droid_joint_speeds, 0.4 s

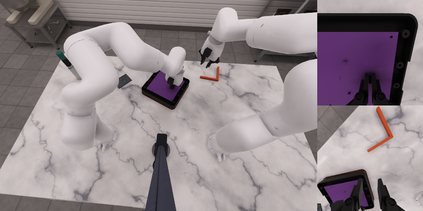R joints 23 -2 -10 124 0 58 53, 500 -230 200, 0 1 -100, -65 -76 0, 32. L joints 79 23 -33 118 18 43 8, 404 -46 73, 0 0 -100, -45 -89 0, 6. Camera -98 5 787, 44 4 -90, 8 -100 0

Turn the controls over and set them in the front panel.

[0.00, 0.00, 0.00, 0.00, 0.00, 0.00, 0.00, 0.64, -0.02, 0.04, 0.02, 0.00, 0.03, -0.04, -0.02, 1.00]
